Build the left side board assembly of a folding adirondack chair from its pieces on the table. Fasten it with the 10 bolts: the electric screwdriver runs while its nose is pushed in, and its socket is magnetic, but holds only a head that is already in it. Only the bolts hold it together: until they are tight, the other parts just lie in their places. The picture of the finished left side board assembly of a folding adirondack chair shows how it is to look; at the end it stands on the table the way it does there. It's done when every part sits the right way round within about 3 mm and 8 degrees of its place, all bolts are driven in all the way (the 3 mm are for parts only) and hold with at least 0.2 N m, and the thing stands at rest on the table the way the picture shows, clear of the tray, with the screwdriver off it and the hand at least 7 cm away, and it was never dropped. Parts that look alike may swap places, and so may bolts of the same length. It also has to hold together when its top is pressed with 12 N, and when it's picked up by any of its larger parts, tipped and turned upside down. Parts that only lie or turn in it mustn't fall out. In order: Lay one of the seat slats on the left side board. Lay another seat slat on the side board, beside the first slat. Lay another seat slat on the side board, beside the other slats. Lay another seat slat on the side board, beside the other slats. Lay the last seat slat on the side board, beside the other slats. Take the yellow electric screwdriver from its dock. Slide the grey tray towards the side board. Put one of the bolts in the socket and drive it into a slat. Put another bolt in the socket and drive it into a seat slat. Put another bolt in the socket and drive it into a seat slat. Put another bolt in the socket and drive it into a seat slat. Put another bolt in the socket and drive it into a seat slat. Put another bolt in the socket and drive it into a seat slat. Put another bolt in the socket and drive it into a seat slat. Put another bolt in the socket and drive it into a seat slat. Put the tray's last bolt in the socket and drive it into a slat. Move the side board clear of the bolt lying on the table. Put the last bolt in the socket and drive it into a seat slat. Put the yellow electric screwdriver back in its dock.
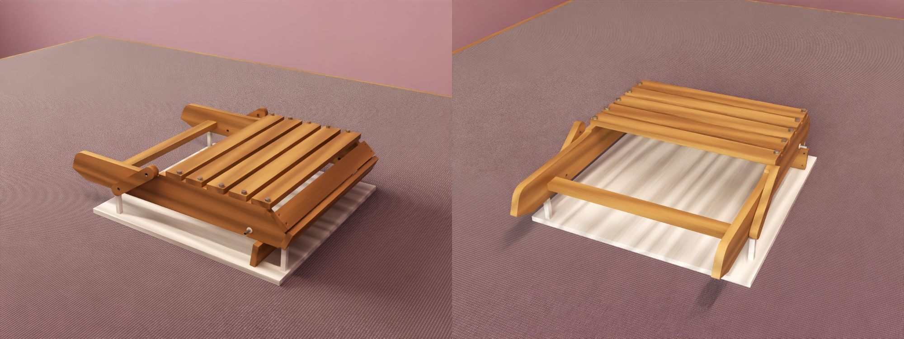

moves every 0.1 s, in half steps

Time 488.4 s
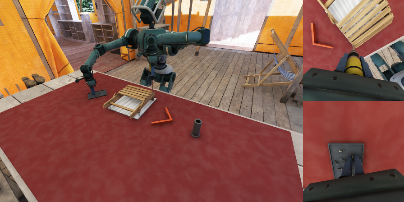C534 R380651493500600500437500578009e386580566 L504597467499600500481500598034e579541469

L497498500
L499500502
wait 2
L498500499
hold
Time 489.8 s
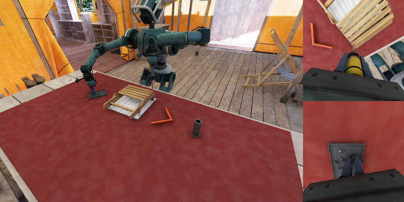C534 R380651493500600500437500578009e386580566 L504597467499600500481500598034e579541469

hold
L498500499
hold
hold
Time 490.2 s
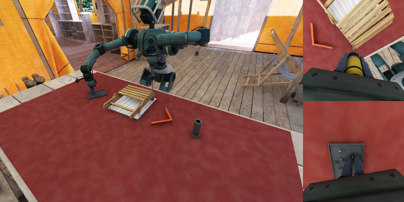C534 R380651493500600500437500578009e386580566 L504598467499600500481500598034e579541469

hold
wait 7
R500500500500500500497 L500500500
R501498498
L502502501
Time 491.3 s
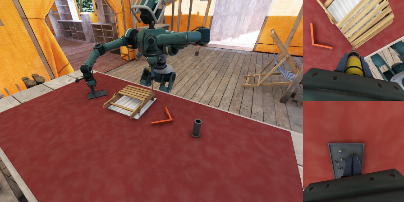C534 R380651492500600500437500578003e386580566 L504598467499600500481500598034e579541469

R500498500500500500497 L502506501
L500508500
L500508500
R500500500500500500505 L500508500
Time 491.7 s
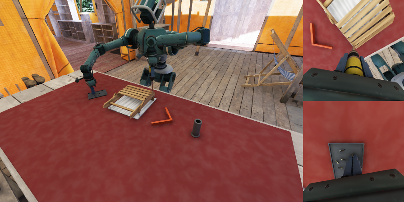C534 R380650493500600500437500578002e386580566 L504599467499600500481500598034e579541469

L500510500
L500510500
L500510500
L500510500
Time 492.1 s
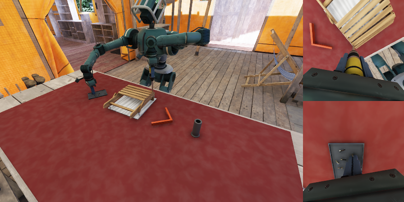C534 R380650493500600500437500578002e386580566 L504600467499600500481500598034e579542469

hold
hold
hold
hold
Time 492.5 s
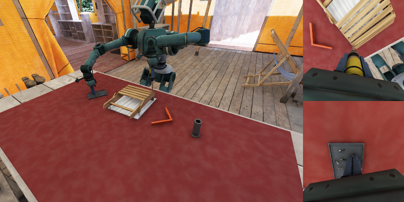C534 R380650493500600500437500578002e386580566 L504600467499600500481500598034e579542469

hold
hold
hold
hold
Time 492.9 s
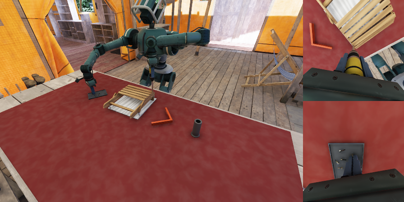C534 R380650493500600500437500578002e386580566 L504600467499600500481500598034e579542469

hold
hold
hold
hold
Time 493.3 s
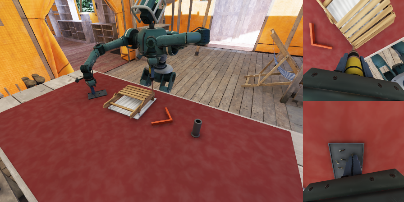C534 R380650493500600500437500578002e386580566 L504600467499600500481500598034e579542469

hold
hold
hold
hold
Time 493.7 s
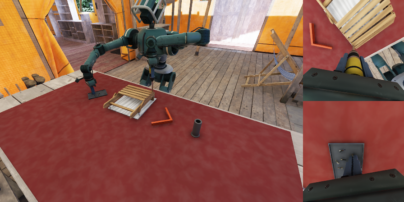C534 R380650493500600500437500578002e386580566 L504600467499600500481500598034e579542469

hold
hold
hold
hold
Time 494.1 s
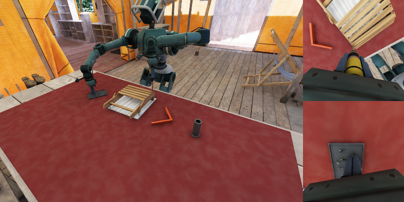C534 R380650493500600500437500578002e386580566 L504600467499600500481500598034e579542469

hold
hold
hold
hold
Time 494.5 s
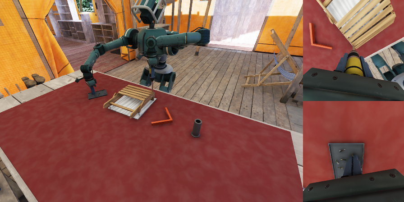C534 R380650493500600500437500578002e386580566 L504600467499600500481500598034e579542469

hold
hold
hold
hold
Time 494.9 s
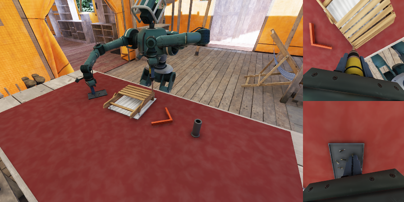C534 R380650493500600500437500578002e386580566 L504600467499600500481500598034e579542469

hold
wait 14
R498496499
R500490497
R503476497498498499500 L500506500
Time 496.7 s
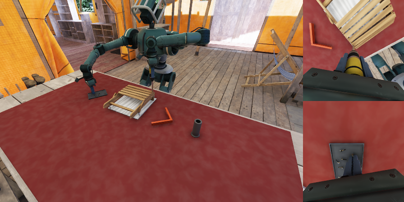C534 R380649492501600500437500578002e386579566 L504600467499600500481500598034e579542469

R510464498497492497500
R523458491494482492500
R541460482487468484500 L500506500
R560466472480454478500
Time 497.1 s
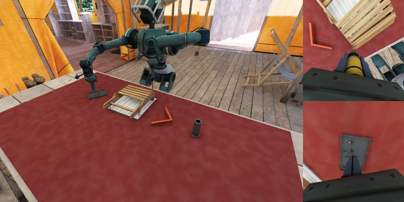C534 R387640490509599494425511565002e384577568 L504600467499600500481500598034e579542469

R577474465472442474500 L501506498
R588478462465436473500 L501508498
R589478460458434475500
R588476462453438478500
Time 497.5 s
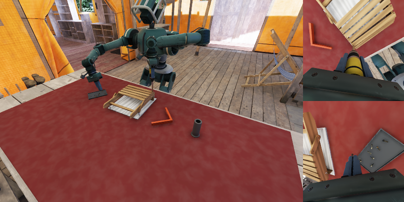C534 R404635482533592478409537520002e384580569 L504601467499600500481500598034e579542469

R588476465449440480500
R587474466446442483500 L500508500
R585474468445444485500
R584474466441450489500
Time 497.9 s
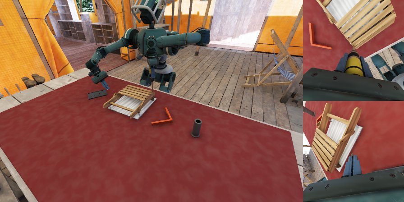C534 R422630475555575463417544466002e386588570 L504601467499600500481500598034e579542469

R584472466437452491500
R585472465433456493500
R587472466430458493500
R581480469436468495500
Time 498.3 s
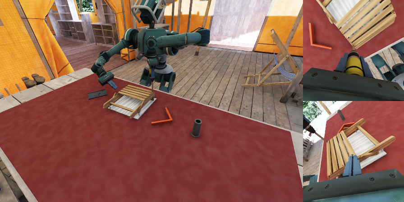C534 R440624468571551452435521426002e391598569 L504601467499600500481500598034e579542469

R573488470444476497500
R560504475460484500500
R546518476476490501500
R531524482
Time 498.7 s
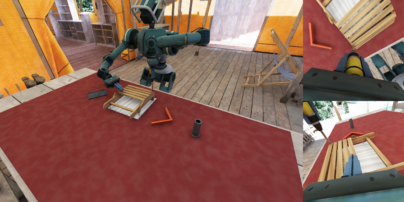C534 R452626462577538448444501417002e399607565 L504601467499600500481500598034e579542469

R519526487497500500500
R509524492
R501518496500500500500
R500512497
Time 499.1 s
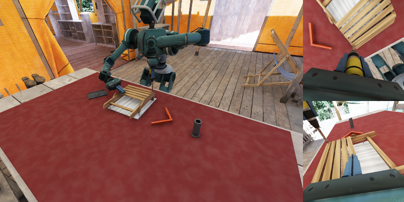C534 R453629461577537448444500417002e401609564 L504601467499600500481500598034e579542469

R498510499
hold
hold
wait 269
R500506500
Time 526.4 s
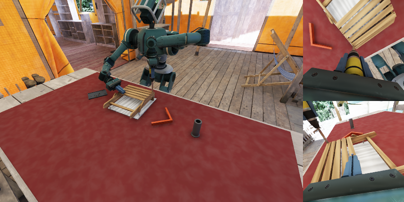C534 R453629461577537448444500417002e402609564 L504601467499600500481500598034e579542469

R500500500
R500492503500498506500
R502482507498496512500
R504478514492492522500
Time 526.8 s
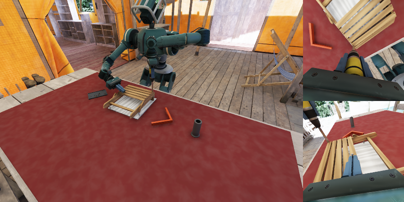C534 R454627462576541449445496416002e400608564 L504601467499600500481500598034e579542469

R507484522489486535500
R511494530485478548500
R513500537483470557500
R512502542485464561500
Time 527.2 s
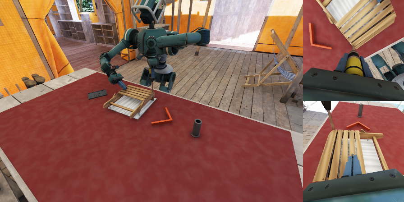C534 R456626469566561455467470410002e395600563 L504601467499600500481500598034e579542469

R512502544487458562500
R511502543489456559500e489442475
R513500543490454558500
R512500542495450556500
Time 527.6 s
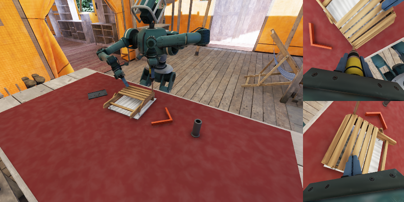C534 R458626478546583468512458410002e392588559 L504601467499600500481500598034e579542469

R513500543499446554500
R511498543503446549500
R509498545504444548500
R508498543509444545500
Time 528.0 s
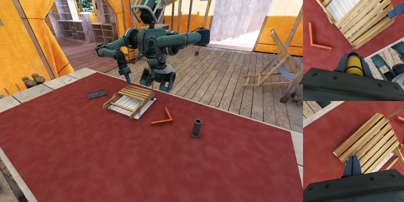C534 R460625487523596484559473424002e395578551 L504601467499600500481500598034e579542469

R509498542512444542500
R507500538514450536500 L500508500
R505506531515456529500
R503516521510470519500 L498510499
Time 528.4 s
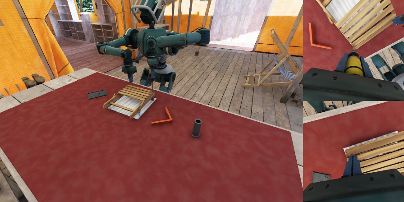C534 R461626494503600499585497448002e402571543 L504601467499600500481500598034e579542469

R501524511507484511500
R500526506 L500512500
R500524503 L500514500
R500518500
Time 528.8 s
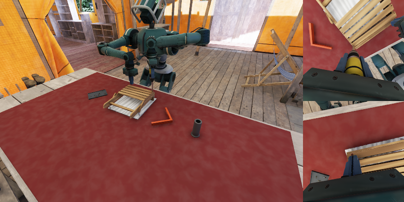C534 R462630495500600500588500452002e404572542 L504601467499600500481500598034e579542468

R501514498 L501516498
R500508497
R500504497 L501518498
R500502497
hold
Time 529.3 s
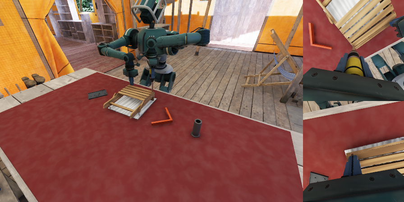C534 R462632495500600500587500452002e404573542 L504601467499600500481500598034e579542469

R500502497500498500500
hold
hold
R500500500
hold
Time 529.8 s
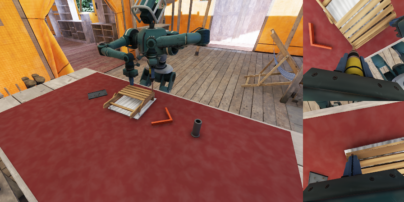C534 R462632495500600500588500452002e404573542 L504601467499600500481500598034e579542469

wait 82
R500502497
R500504497
R501506498
hold
